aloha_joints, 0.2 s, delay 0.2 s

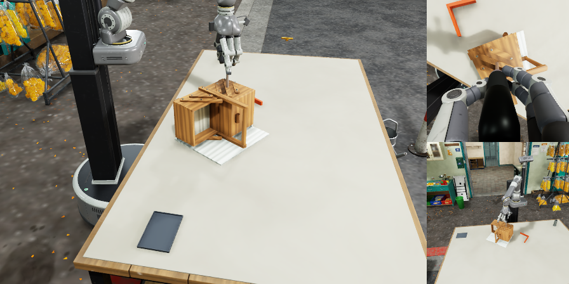R joints 19 30 -23 84 -12 80 0, 544 -351 305, -1 -3 -100, 41 -91 2, 17, tips 0 -23 175, 30 16 177, 0 18 177, -30 95 176. Torso joints 744. Base. Camera 486 -1762 855, 1 84 -55, 100 -1 0
[0.332, 0.516, -0.401, 1.470, -0.216, 1.402, -0.002, 0.11, 0.000, -0.023, 0.175, 0.030, 0.016, 0.177, 0.000, 0.018, 0.177, -0.030, 0.095, 0.176, 0.744, 0.000, 0.000, 0.000]

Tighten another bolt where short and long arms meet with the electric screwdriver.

[0.332, 0.524, -0.400, 1.469, -0.215, 1.400, -0.001, 0.01, 0.000, -0.001, 0.166, 0.030, -0.002, 0.170, 0.000, 0.003, 0.171, -0.030, 0.094, 0.176, 0.743, 0.000, 0.000, 0.000]
